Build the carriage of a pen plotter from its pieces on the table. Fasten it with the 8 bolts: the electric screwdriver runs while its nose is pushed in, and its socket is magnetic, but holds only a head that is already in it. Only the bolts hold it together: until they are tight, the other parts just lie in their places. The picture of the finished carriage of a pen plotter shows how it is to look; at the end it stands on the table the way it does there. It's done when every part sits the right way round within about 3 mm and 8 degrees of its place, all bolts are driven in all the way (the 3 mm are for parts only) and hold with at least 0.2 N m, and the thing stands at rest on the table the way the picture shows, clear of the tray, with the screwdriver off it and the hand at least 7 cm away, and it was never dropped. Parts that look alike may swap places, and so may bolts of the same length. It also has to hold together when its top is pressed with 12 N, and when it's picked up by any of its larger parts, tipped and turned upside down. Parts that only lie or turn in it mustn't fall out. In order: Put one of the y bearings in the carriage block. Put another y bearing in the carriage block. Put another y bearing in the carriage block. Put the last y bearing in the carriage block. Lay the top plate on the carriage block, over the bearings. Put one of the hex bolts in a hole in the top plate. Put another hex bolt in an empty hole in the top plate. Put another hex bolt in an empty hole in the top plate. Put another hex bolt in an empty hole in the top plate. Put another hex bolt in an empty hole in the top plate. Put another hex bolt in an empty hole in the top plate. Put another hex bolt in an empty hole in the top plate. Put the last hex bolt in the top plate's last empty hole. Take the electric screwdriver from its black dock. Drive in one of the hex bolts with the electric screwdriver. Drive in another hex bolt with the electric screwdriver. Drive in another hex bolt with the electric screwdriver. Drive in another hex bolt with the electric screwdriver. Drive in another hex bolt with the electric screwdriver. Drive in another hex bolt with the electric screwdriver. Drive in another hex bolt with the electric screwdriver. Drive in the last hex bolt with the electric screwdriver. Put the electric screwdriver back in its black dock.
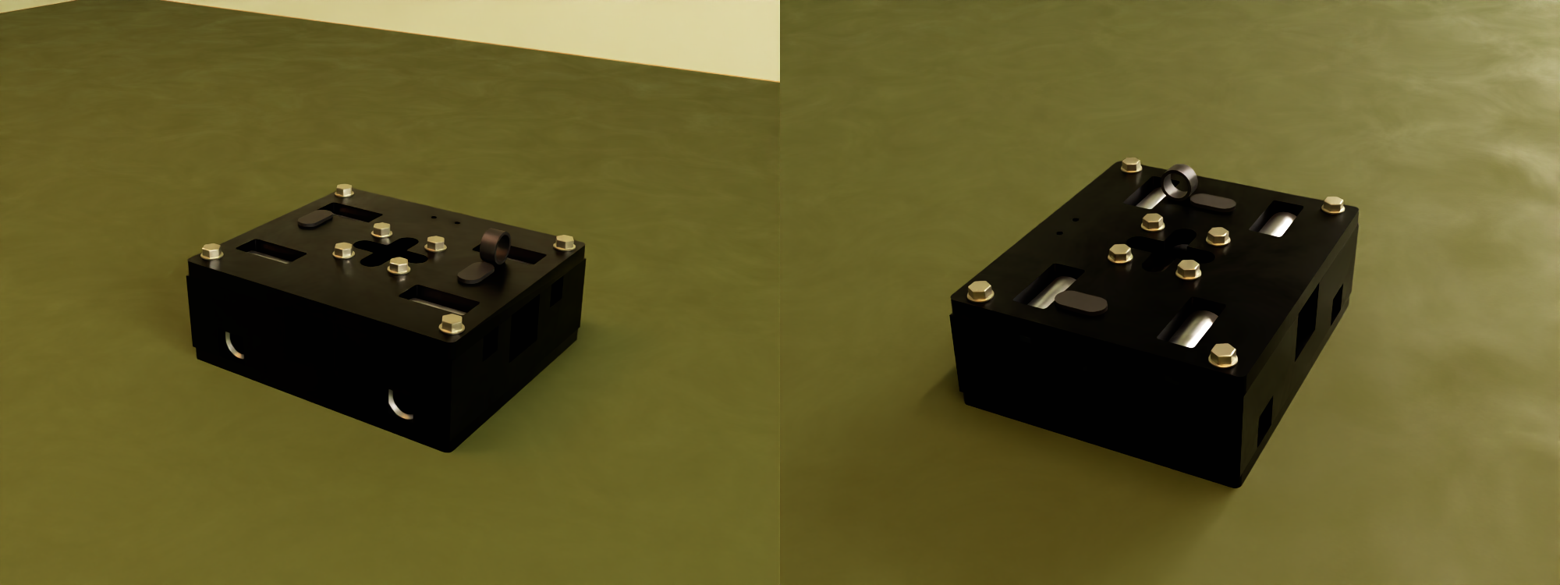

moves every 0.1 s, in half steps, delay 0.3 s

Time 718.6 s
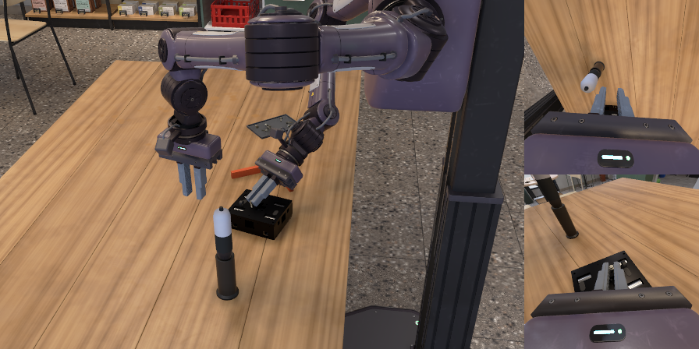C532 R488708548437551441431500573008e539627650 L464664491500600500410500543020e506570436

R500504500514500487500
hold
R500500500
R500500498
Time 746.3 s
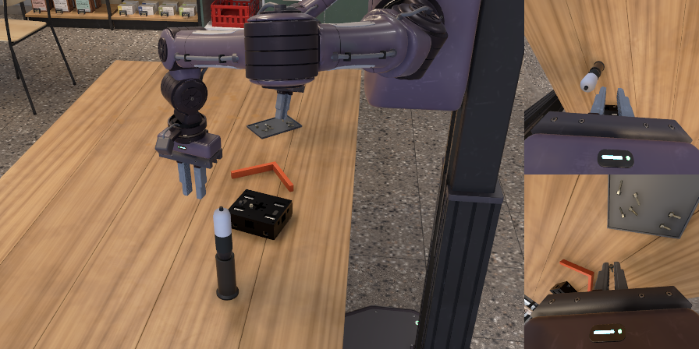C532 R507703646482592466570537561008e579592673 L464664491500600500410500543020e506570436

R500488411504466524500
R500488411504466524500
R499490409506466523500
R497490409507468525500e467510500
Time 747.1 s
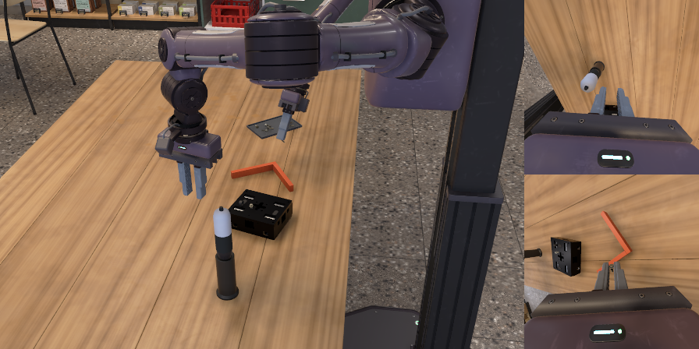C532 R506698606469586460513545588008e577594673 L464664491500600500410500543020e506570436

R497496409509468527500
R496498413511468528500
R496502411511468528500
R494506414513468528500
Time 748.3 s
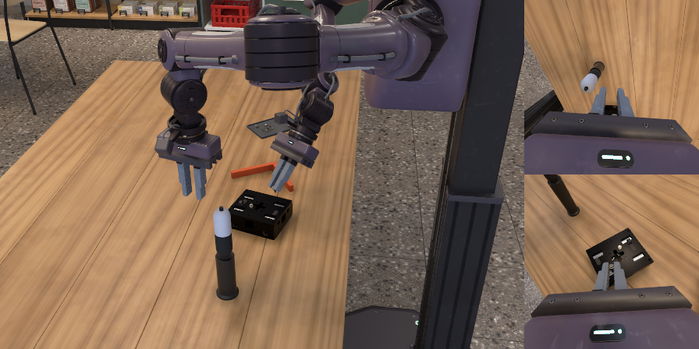C532 R502703552451574454434504575008e539617656 L464664491500600500410500543020e506570436

hold
hold
hold
hold
hold
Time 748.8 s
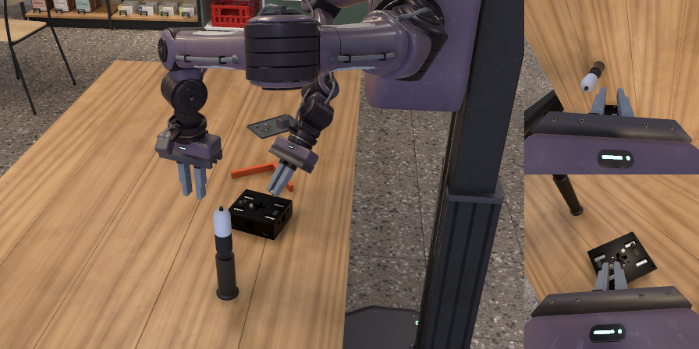C532 R501704550451573453431500572008e537618654 L464664491500600500410500543020e506570435

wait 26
R499500496
R490502490
R481506483
R476512478
R476516478
R485514484
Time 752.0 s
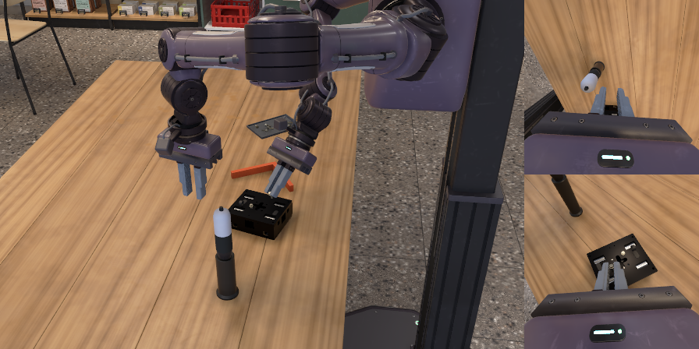C532 R499704549451573453431500573008e536619653 L464664491500600500410500543020e506570436

R492510491
R497508496
R502506500
R502504502
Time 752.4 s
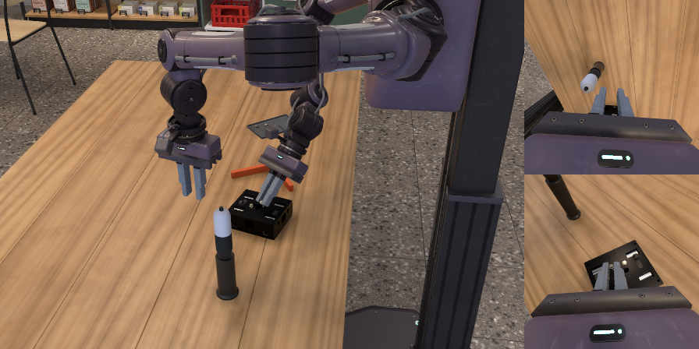C532 R495707545451573453431501573008e533622648 L464664491500600500410500543020e506570436

R502504502
R500502500
R500500498
R498502498
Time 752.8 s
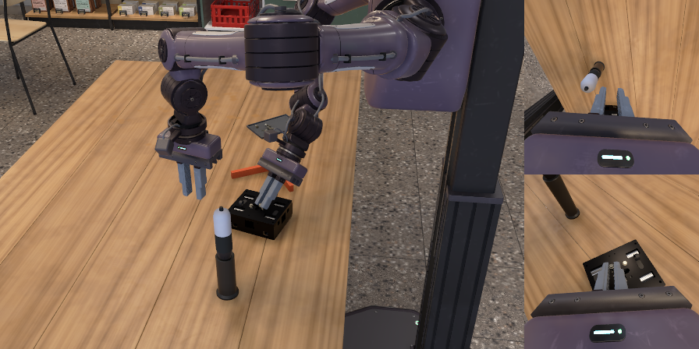C532 R494709544451573453431500573008e532623647 L464664491500600500410500543020e506570435

R500502498498500502500
R500500500493500507500
R500498500488500514500
R500498502483500519500
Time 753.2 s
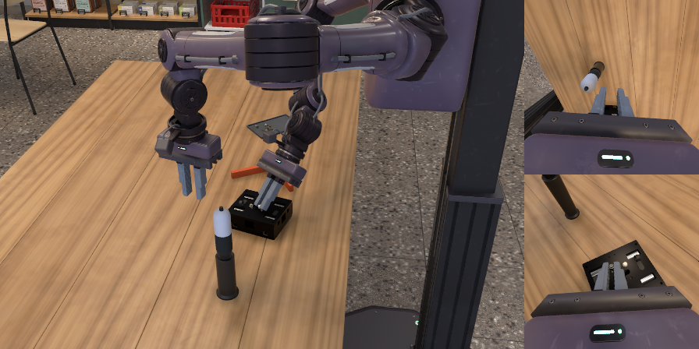C532 R494710544451573452431500572008e532623647 L464664491500600500410500543020e506570435

R502498502478500522500
R502498502478500522500e531532500
R502498502480500522500
R502498502483500519500e528528495 L502498500
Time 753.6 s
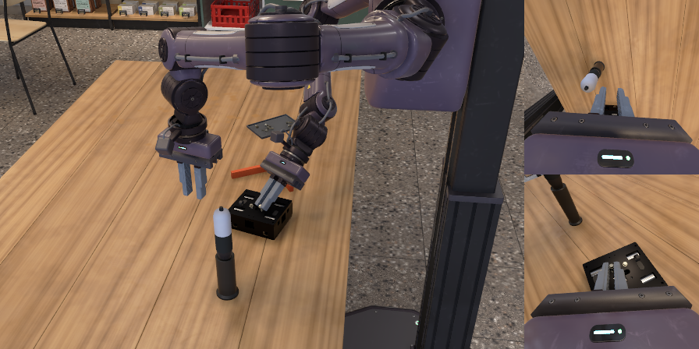C532 R494710544443561445431500572008e535625647 L464664491500600500410500543020e506570436

R503500504488500512500
hold
R502504502
hold
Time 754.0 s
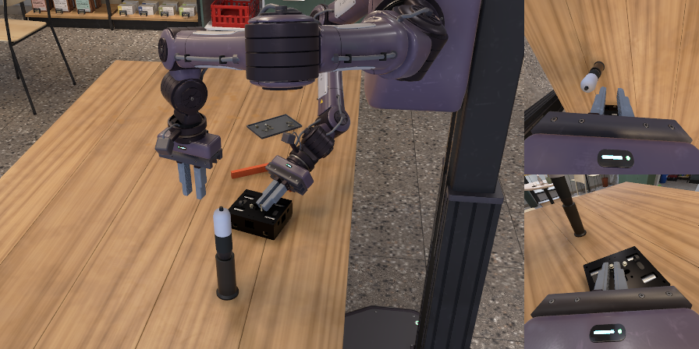C532 R494710544435544438431500572008e541632647 L464664491500600500410500543020e506570436

hold
hold
hold
hold
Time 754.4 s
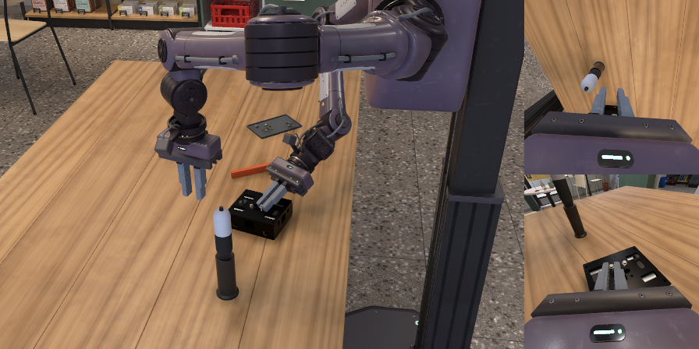C532 R494710544435542437431500572008e542633647 L464664491500600500410500543020e506570435

hold
hold
hold
hold
R500498502500500502515
R500498502500500502506
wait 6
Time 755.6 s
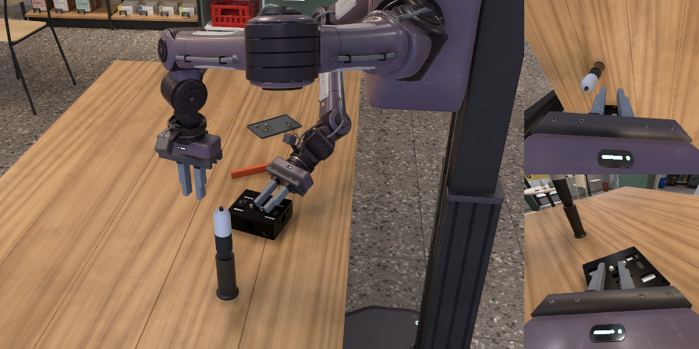C532 R494710545434542437431500572021e542633646 L464664491500600500410500543020e506570435

hold
hold
hold
hold
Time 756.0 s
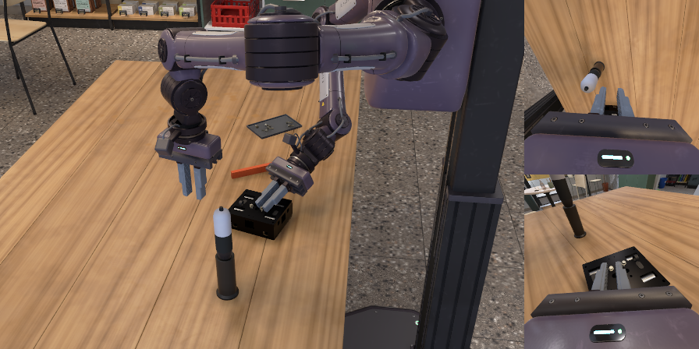C532 R494710545434542437431500572014e542633647 L464664491500600500410500543020e506570435

hold
hold
hold
hold
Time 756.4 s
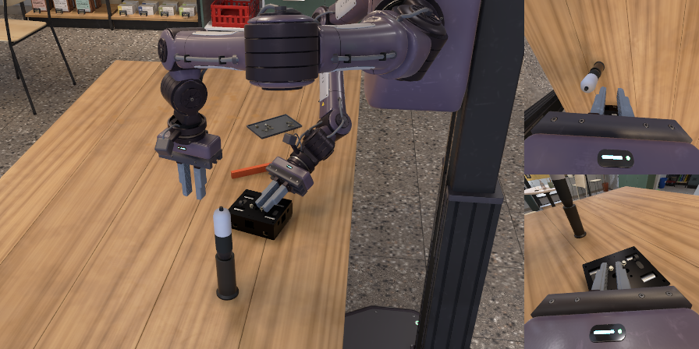C532 R494710545434542437431500572014e542633647 L464664491500600500410500543020e506570435

hold
hold
hold
hold
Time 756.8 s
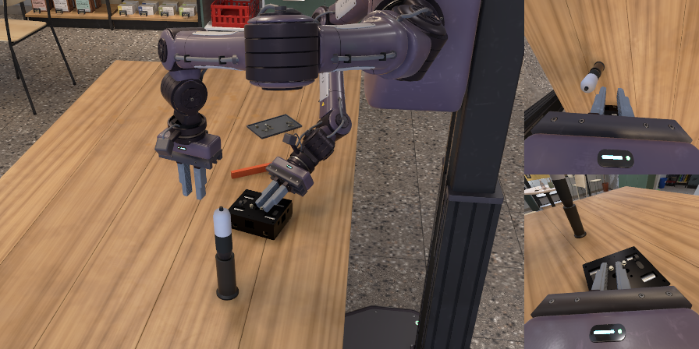C532 R494710545434542437431500572014e542633646 L464664491500600500410500543020e506570435

hold
hold
hold
hold
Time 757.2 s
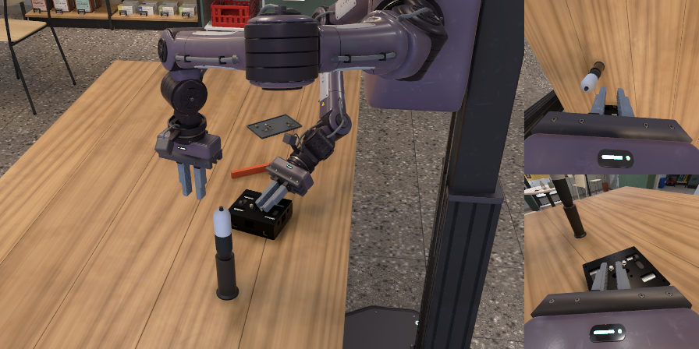C532 R494710545434542437431500572014e542633646 L464664491500600500410500543020e506570435

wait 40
R504496499
R504494501
R507488505
R512476512500500498500
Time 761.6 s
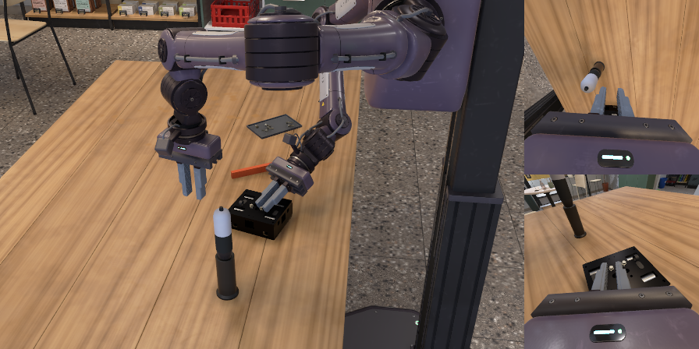C532 R494710545434542437431500572014e542633646 L464664491500600500410500543020e506570435

R518468521501502496500
R520462533504502489500e524462544
R519460549507502480500
R516462566509502474500
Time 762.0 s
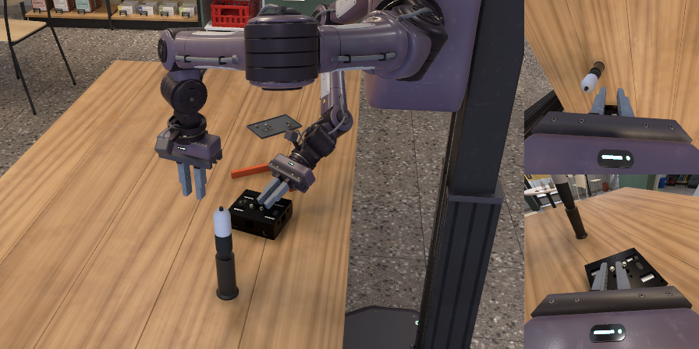C532 R496707546435543437431500572014e543631649 L464664491500600500410500543020e506570435

R514470577511502472500
R512480585511504470500
R513488591511504470500
R514492595513504471500
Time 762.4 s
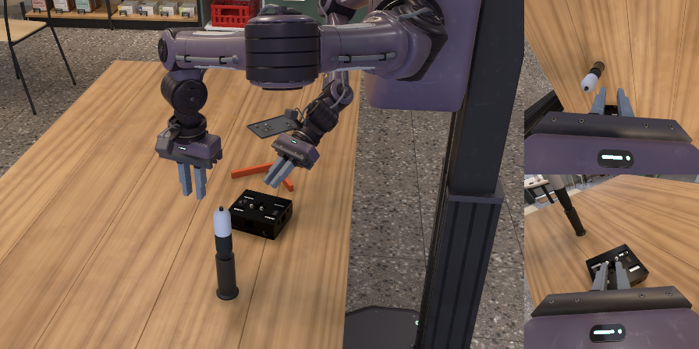C532 R500699556440554441433506574014e549619660 L464664491500600500410500543020e506570435

R514496597513506471500
R512500597513506473500
R512504597513506473500
R512506599513508473500
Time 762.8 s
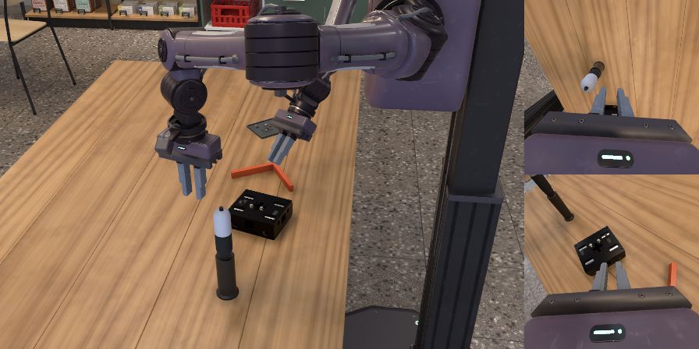C532 R502696576452571448437513577014e561603670 L464664491500600500410500543020e506570435

R513506601513508473500
R513508603514506475500
R513512603514506475500
R515512601516508475500
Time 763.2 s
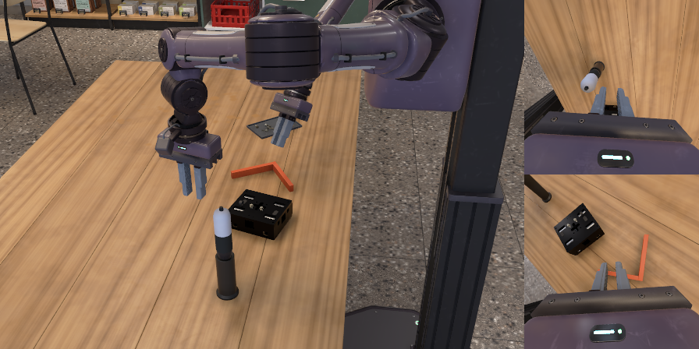C532 R505696597465584458444518581014e572595672 L464664491500600500410500543020e506570435

R512510599516508477500
R512510595516508477500
R512510595516508477500
R512512597518508476500
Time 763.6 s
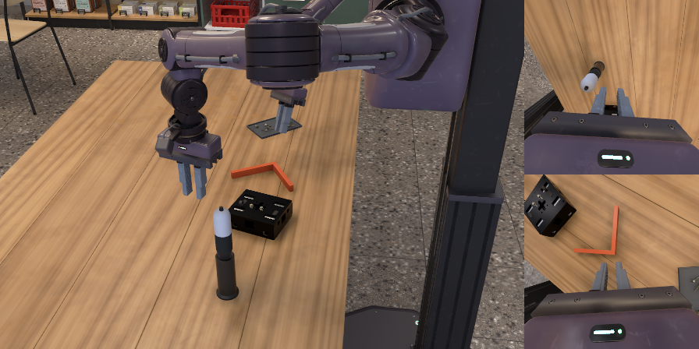C532 R508698620480593468452519586014e576592673 L464664491500600500410500543020e506570435

R514514597518508476500e461498499
R516518595520510476500
R515522591520510476500
R516528585522508476500
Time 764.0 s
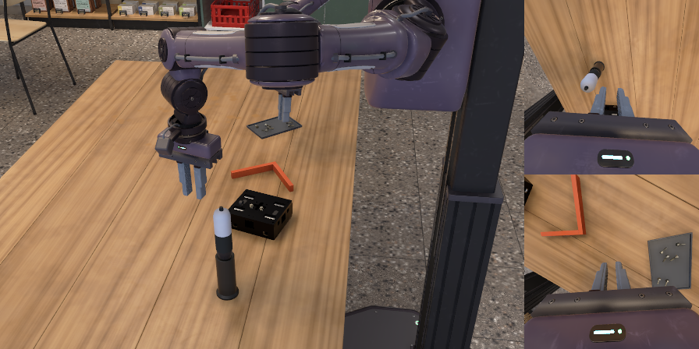C532 R510701641495598481461516591014e574592673 L464664491500600500410500543020e506570435

R512530573522508478500
R509532557519508482500
R507528539516506485500
R506520523512504490500
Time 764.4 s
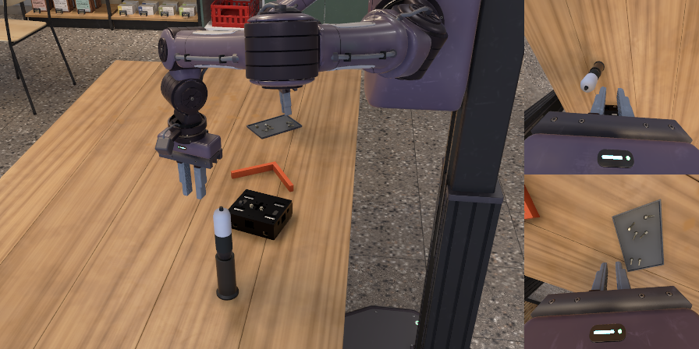C532 R513706662513599495470509595014e564593672 L464664491500600500410500543020e506570436

R504512509507502495500
hold
hold
hold
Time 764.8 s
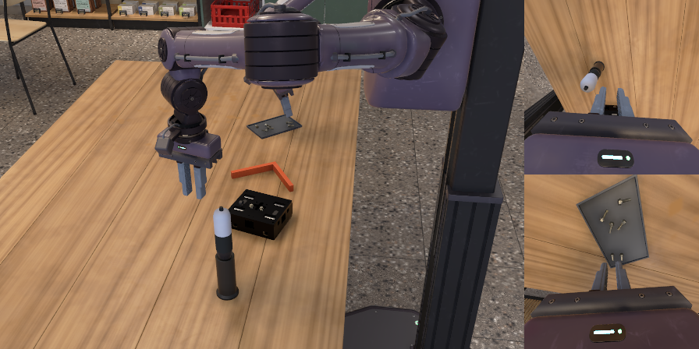C532 R515712672524597505475501597014e554597669 L464664491500600500410500543020e506570435

hold
hold
hold
hold
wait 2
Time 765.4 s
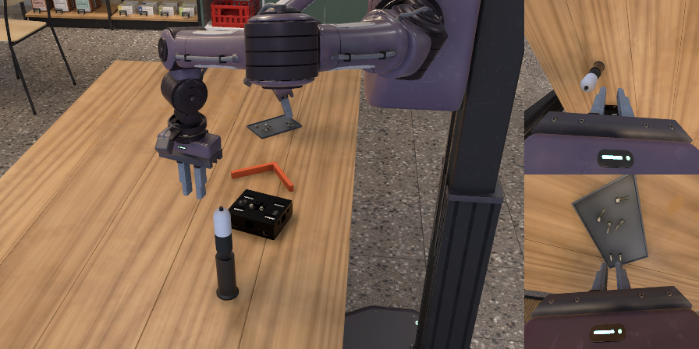C532 R515713672525597506476500597014e553597669 L464664491500600500410500543020e506570435

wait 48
R502502498
R504510497
R504520497500498500503
R504530497
R504534497
R504528499500500500495
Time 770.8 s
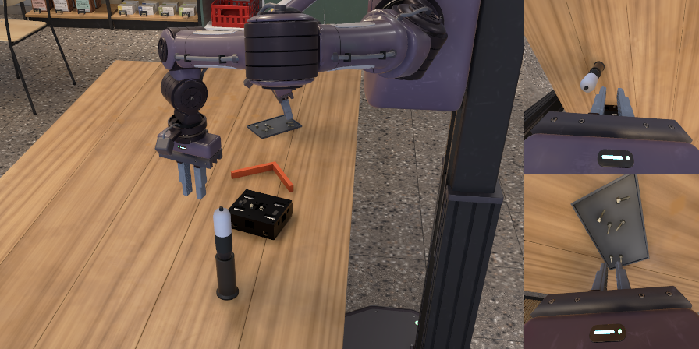C532 R515714672525597506476500597014e553598668 L464664491500600500410500543020e506570435

R502518500
R502508500
R502506500500500502505
hold
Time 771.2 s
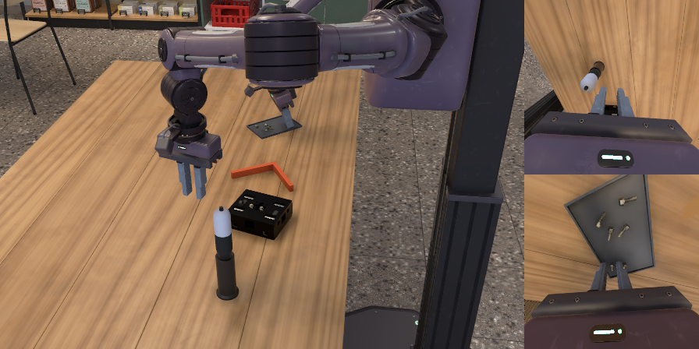C532 R515721672526596506475501597018e550601667 L464664491500600500410500543020e506570435

R501506504
hold
hold
hold
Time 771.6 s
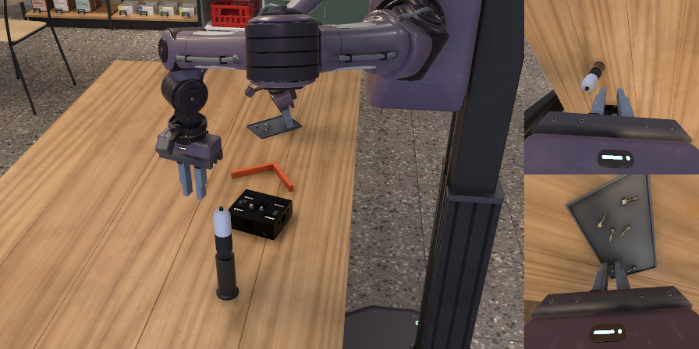C532 R515722671525597505475501597013e550602667 L464664490500600500410500543020e506570435

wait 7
R501506504502500502514
R501492504e494492499
R501472504
R500458502502500500500
R500454502502500500497
